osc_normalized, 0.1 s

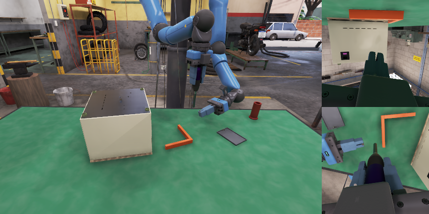R 535 116 273, 0 0 -100, 59 -81 0, 31. L 505 161 100, 54 -80 -25, 84 51 17, 3. Base. Camera 1217 66 492, -88 -13 -46, -15 99 1

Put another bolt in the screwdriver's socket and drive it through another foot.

[0.000, 0.000, 0.000, 0.000, 0.000, 0.000, 0.55, 0.013, -0.055, 0.020, -0.119, -0.015, 0.119, 0.89, 0.000, 0.000, 0.000]
